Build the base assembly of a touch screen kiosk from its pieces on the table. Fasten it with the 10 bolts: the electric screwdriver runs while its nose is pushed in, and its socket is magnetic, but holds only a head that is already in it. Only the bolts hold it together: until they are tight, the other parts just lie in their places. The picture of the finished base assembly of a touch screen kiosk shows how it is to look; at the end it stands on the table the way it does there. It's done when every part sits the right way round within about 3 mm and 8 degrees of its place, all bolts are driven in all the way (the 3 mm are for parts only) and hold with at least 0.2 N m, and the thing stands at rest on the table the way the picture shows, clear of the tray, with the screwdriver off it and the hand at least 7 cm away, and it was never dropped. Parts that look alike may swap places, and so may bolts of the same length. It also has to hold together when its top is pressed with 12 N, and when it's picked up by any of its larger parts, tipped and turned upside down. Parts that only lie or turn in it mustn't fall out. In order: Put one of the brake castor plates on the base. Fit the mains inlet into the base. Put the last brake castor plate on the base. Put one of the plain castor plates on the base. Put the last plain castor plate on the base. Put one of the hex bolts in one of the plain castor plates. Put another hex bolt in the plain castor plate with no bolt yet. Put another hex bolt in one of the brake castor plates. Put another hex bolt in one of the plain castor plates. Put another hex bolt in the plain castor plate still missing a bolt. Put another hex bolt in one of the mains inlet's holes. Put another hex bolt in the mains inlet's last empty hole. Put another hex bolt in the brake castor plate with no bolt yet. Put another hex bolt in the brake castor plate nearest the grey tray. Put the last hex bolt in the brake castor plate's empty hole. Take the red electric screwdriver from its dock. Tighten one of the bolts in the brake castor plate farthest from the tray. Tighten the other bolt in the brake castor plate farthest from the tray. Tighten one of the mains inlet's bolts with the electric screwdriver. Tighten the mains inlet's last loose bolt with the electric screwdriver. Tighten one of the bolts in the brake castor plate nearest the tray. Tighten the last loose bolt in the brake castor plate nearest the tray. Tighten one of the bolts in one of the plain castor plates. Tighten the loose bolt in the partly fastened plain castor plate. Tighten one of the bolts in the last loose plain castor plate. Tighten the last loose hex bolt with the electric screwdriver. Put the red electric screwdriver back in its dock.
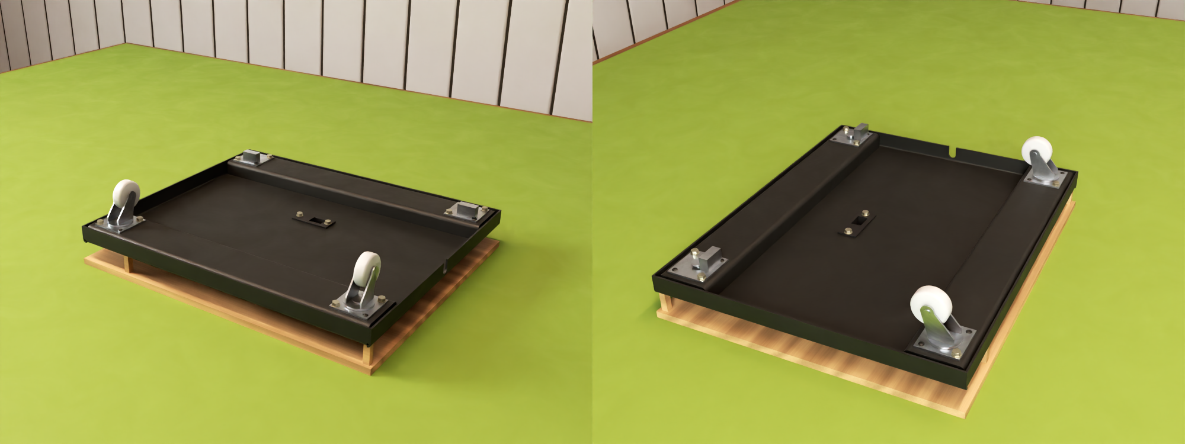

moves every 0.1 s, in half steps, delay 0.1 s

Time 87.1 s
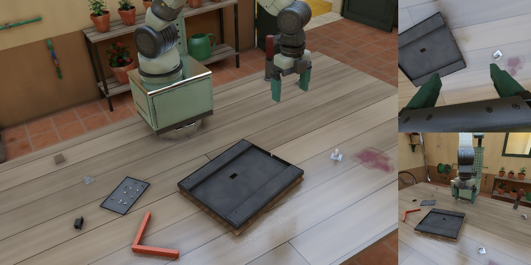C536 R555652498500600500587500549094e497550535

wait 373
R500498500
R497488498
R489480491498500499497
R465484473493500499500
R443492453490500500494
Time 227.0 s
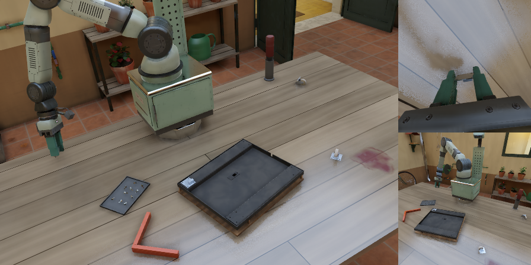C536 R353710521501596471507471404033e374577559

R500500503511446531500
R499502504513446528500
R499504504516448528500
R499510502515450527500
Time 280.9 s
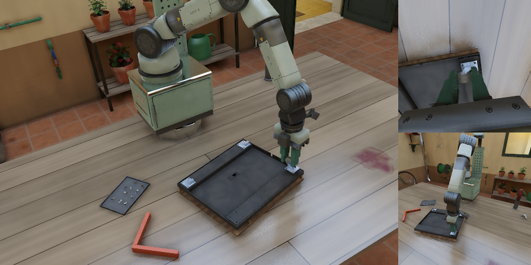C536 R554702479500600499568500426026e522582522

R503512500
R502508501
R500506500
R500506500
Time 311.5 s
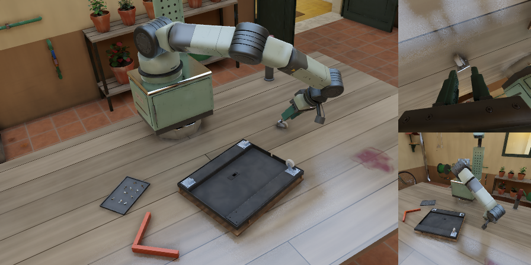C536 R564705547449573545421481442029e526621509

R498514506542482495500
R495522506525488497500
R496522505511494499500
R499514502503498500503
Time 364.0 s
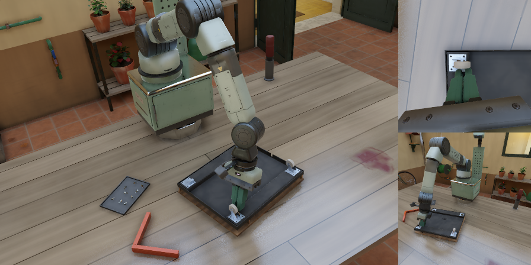C536 R510707439484596478421501561006e493584492

hold
R500504500
R500504500
hold
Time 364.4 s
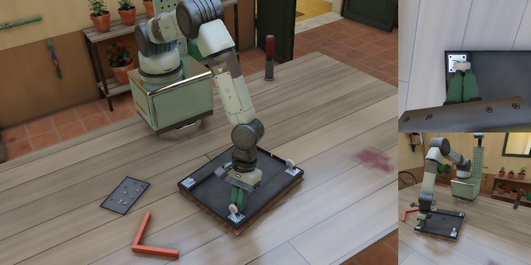C536 R510708439484596478421501561006e494585492

hold
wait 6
R500502500500500500514
R500502500500500500504
hold
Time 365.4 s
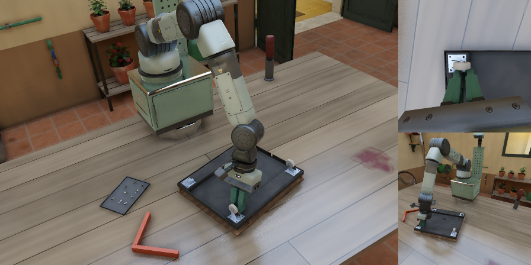C536 R510708439484596478421501561020e494585492

hold
hold
hold
hold
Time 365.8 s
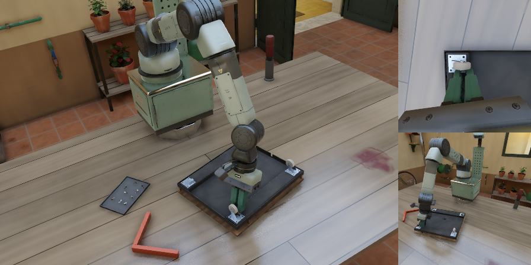C536 R510708439484596478421501561010e494585492

hold
hold
hold
hold
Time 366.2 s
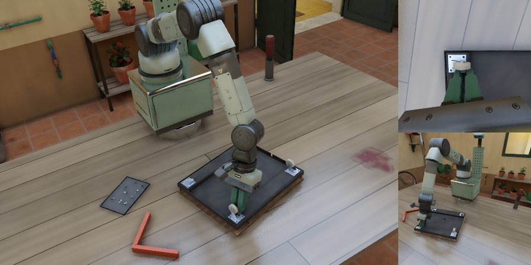C536 R510708439484596478421501561010e494585492

hold
hold
Re492502494
hold
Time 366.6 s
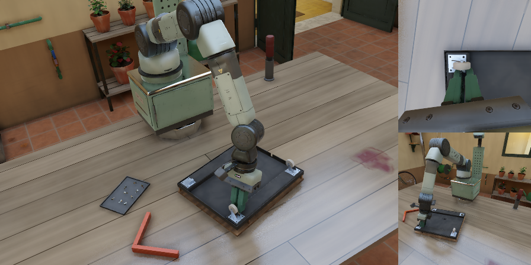C536 R510708439484596478421501561010e493585491

hold
hold
hold
hold
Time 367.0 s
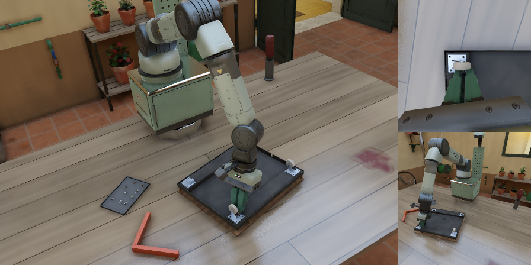C536 R510708439484596478421501561010e493585491

hold
hold
hold
hold
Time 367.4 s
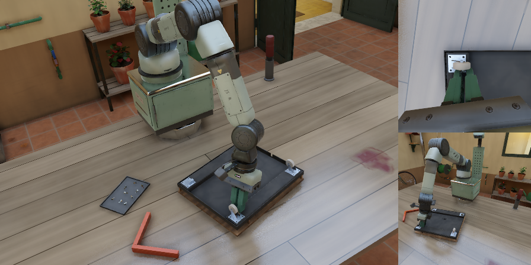C536 R510708439484596478421501561010e493585491

hold
hold
hold
hold
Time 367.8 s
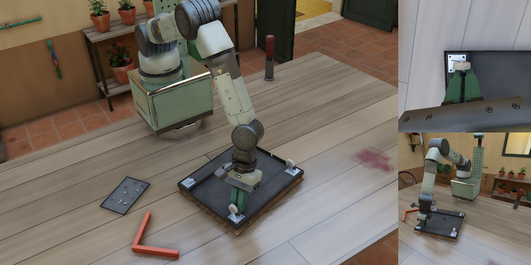C536 R510708439484596478421501561010e493585491

hold
hold
hold
hold
hold
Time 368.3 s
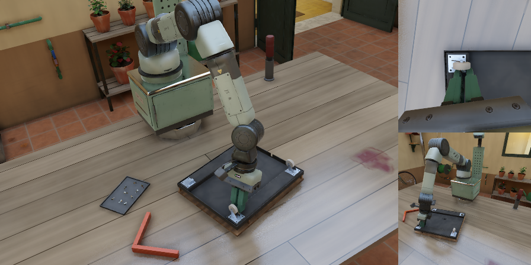C536 R510708439484596478421501561010e493585491

hold
hold
hold
hold
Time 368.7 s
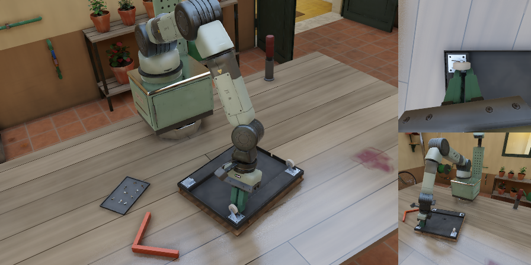C536 R510708439484596478421501561010e493585491

hold
hold
hold
hold
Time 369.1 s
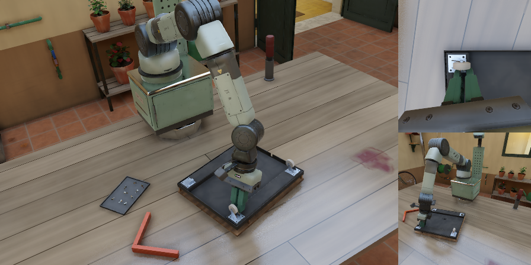C536 R510708439484596478421501561010e493585491

hold
hold
hold
hold
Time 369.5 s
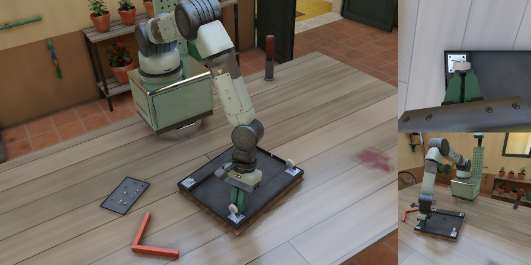C536 R510708439484596478421501561010e493585491

hold
hold
hold
hold
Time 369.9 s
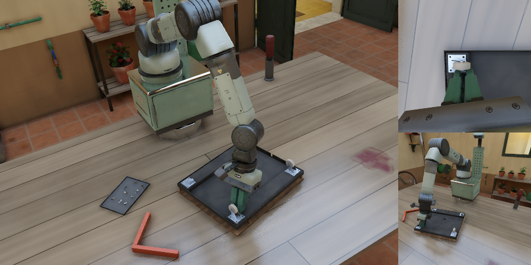C536 R510708439484596478421501561010e493585491

hold
hold
hold
hold
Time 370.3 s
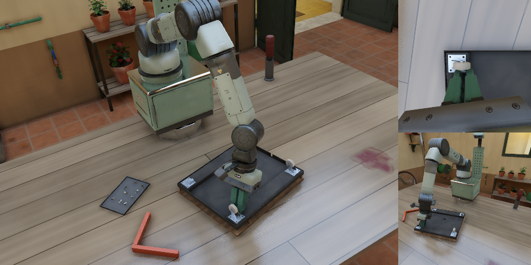C536 R510708439484596478421501561010e493585491

hold
hold
hold
hold
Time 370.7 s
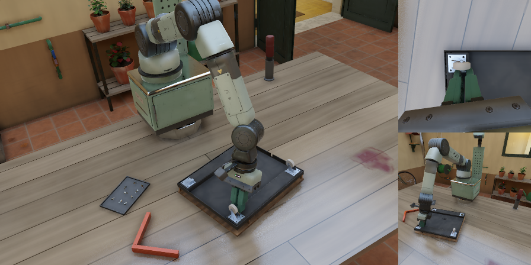C536 R510708439484596478421501561010e493585491

hold
hold
hold
hold
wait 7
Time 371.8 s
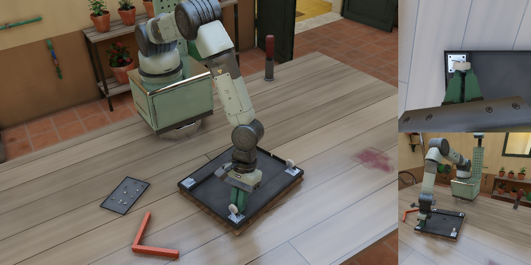C536 R510708439484596478421501561010e493585491

hold
hold
hold
hold
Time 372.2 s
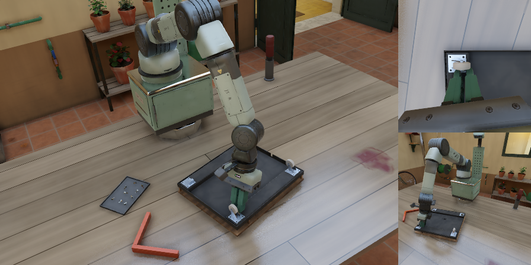C536 R510708439484596478421501561010e493585491

hold
hold
hold
hold
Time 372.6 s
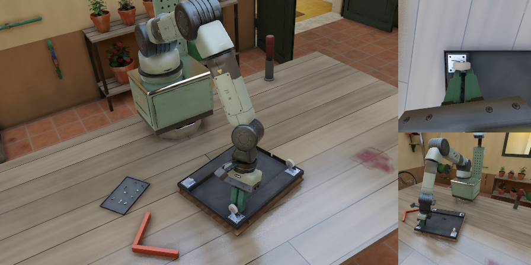C536 R510708439484596478421501561010e493585491

hold
hold
hold
R502494501
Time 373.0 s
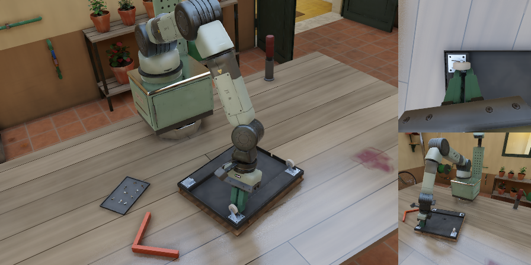C536 R510708439484596478421501561010e493585491

R502484504
R491468508501502498500
R470454515504504495500
R447448519505508491500
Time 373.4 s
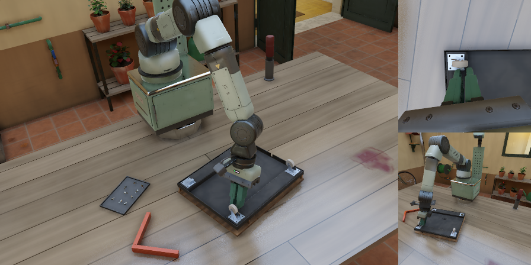C536 R509704440484596478421501561010e492582492

R427452522507510485500
R415458525506512482500
R415466530509512482500
R413468533510512480500
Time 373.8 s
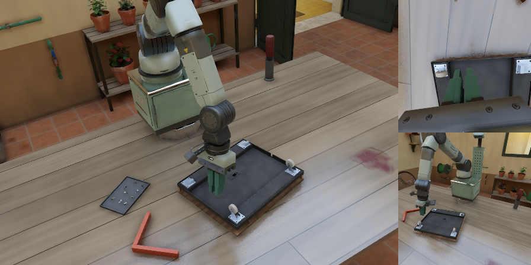C536 R491693447495599484427507568010e471567494

R413472536510514480500
R410476541510516480500
R408482543512516479500
R411488545514514478500
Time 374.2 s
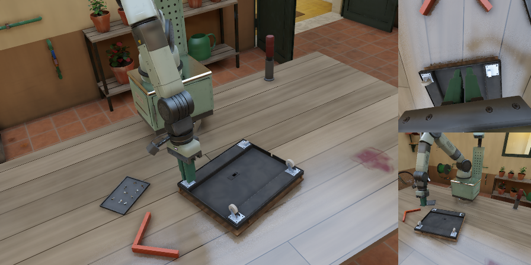C536 R472688455508599491436512576010e445561498

R410492547516516477500
R413496549517518478500
R414502552518518476500
R414512555518518476500
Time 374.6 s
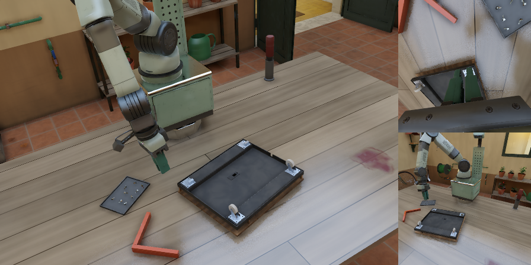C536 R454687466524597501448512585010e417563505

R416522556520518475500
R417530554521518476500
R422538551523518477500
R426548549524518478500
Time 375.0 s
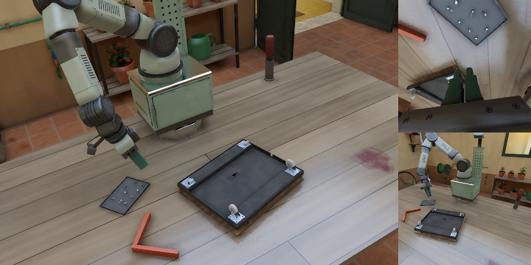C536 R437693477541590510462507592010e393574515

R440556544520514480500
R460552532515510487500
R478542518
R491524505
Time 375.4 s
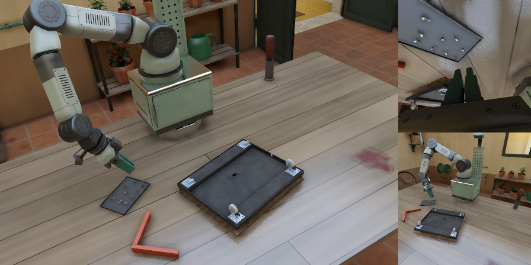C536 R427704484552584517470500595010e382587518

R497512500
hold
hold
hold
hold
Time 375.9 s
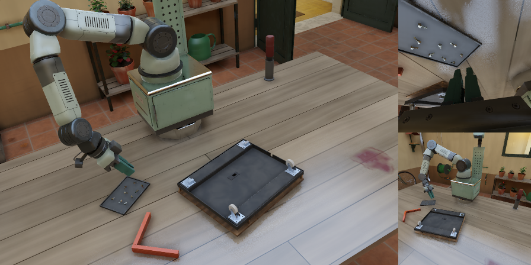C536 R427705484551584517470500595010e382588518

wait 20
R500502500500500497500
R503508500502502491500
R504518501505502484500
R507526501508500476500
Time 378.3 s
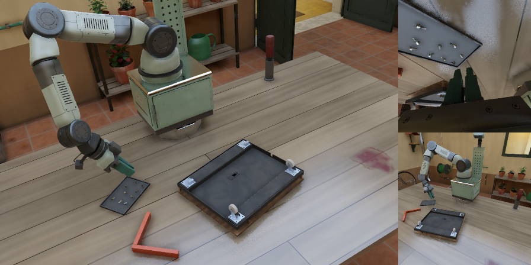C536 R427707484556581517470500596010e379593518

R509534502509500469500
R509536502509502469500
R507534501507502475500
R503524500503502487500
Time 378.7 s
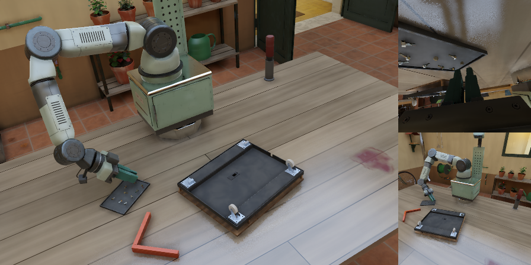C536 R429714485572566522471500596010e373611520

R503516500501500496500
R500508500
hold
hold
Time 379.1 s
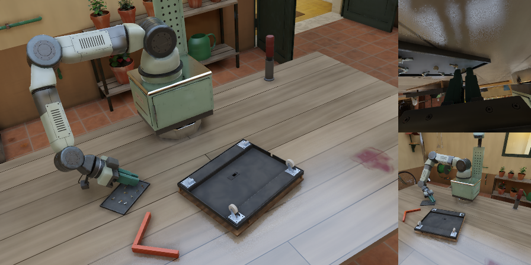C536 R429716485573564522471500596010e372614519

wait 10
R497500500
hold
hold
hold
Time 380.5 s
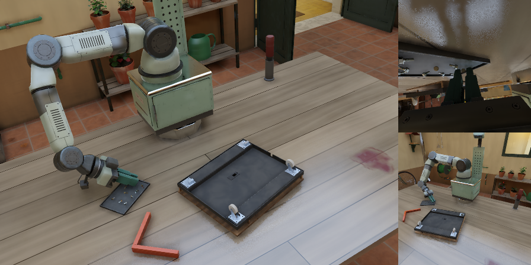C536 R429716485573565522471500596010e372614520

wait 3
R500500500502500501490
hold
R500500500500500500500
hold
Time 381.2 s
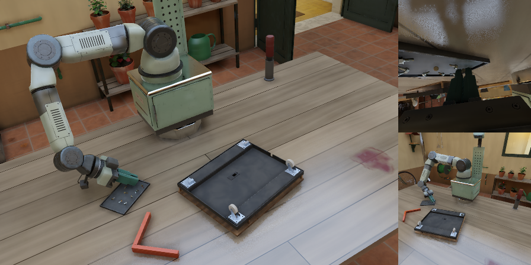C536 R429716485573565522471500596006e373613519

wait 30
R500494500
R500480500
R501460498
R503440500
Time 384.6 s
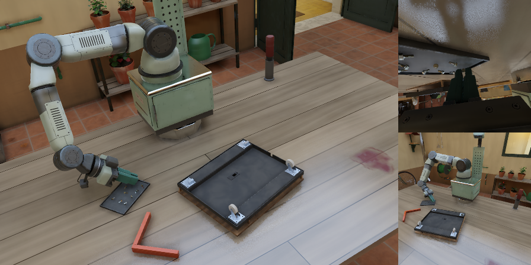C536 R429713485573565522471500596006e373610520

R511426496498500503500
R523418487495498506500
R542426479490496513500
R563440471485496519500
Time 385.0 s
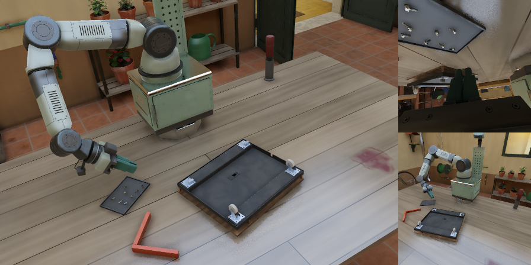C536 R432698483570568521470501595006e377594521

R577450466483494522500
R586458465480494525500
R591464467479494527500
R594470474479494527500
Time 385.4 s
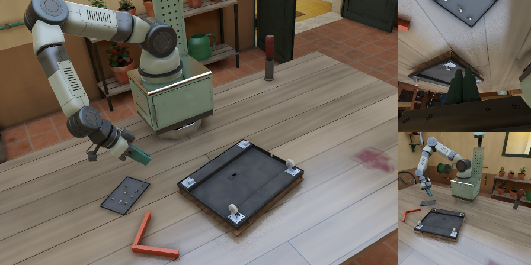C536 R449687476556582513466508594006e392576514

R596476478482492526500
R600482476482492526500
R600490479482492526500
R598496488482492526500
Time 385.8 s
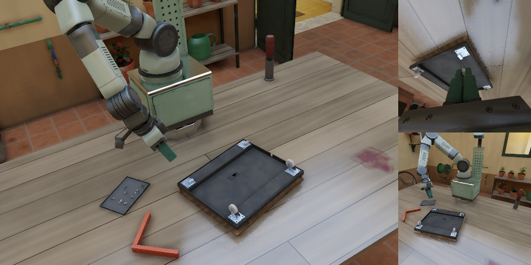C536 R469683470539592504458513590006e419563505

R596500494485492526500
R599502496485492526500
R599504496486494525500e657482504
R601506498486494525500
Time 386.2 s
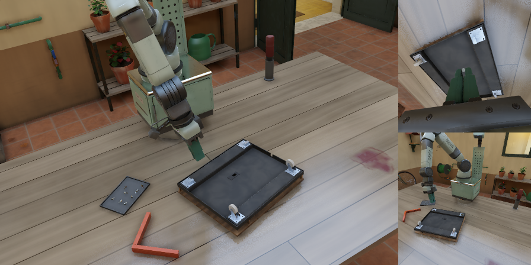C536 R487683469523597497452514586006e444557502

R600508499486492525500
R600512505489492524500
R604516510489492524500
R600518518489494524500
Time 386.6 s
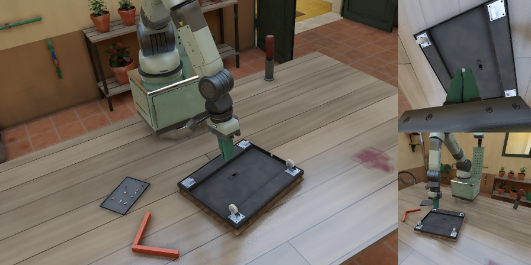C536 R511685469504599488444512582006e483558508

R601518523488494521500
R600520528490494523500
R595522528491492521500
R588524533491494521500
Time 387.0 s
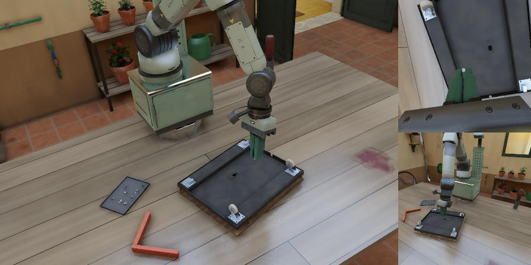C536 R532689473488597480439508579006e505567516

R584526538491494521500
R588528541491494521500
R581532536494494518500
R572546531495496516500
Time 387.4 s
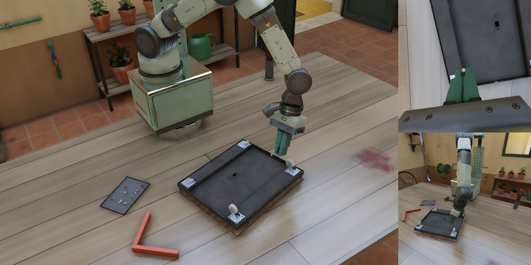C536 R551695481475593474434503575006e522580524

R552552521496496512500
R524548508
R502532497
hold
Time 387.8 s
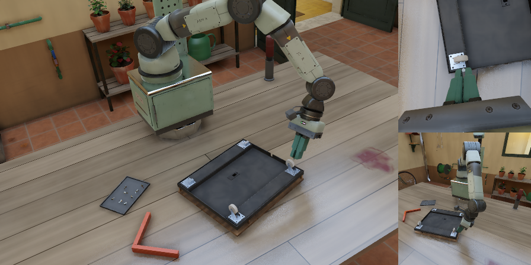C536 R559704484469590471433500574006e529591525

R500504497500500500500
hold
R500500500
hold
